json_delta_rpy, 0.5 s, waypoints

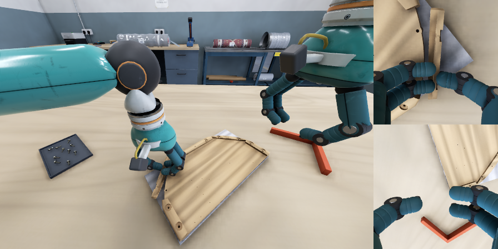R 381 -172 152, 0 0 -100, 92 39 0, 30, tips 0 -24 130, 12 23 130, -12 23 131. L 379 73 16, 0 -6 -100, 8 99 -6, 0, tips 0 9 129, 12 -8 130, -12 -8 131. Base. Head 3 36. Camera 195 4 291, 81 4 -59, 5 -100 0

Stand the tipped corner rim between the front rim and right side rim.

{"right": {"position": {"x": 0.2, "y": -0.1, "z": 0.2}, "rotation": {"roll": 0.0, "pitch": -0.1, "yaw": 0.1}, "thumb": {"thumb_x": 0.0, "thumb_y": 0.1, "thumb_z": 0.0}, "index": {"index_x": 0.0, "index_y": 0.4, "index_z": -0.2}, "middle": {"middle_x": 0.0, "middle_y": 0.0, "middle_z": -0.2}}, "left": {"position": {"x": -0.4, "y": 3.9, "z": 6.9}, "thumb": {"thumb_x": 0.0, "thumb_y": -5.8, "thumb_z": -3.1}, "index": {"index_x": 0.0, "index_y": 3.1, "index_z": -1.7}, "middle": {"middle_x": 0.0, "middle_y": 3.3, "middle_z": -2.1}}, "head": {"pan": -0.1, "tilt": 0.0}}
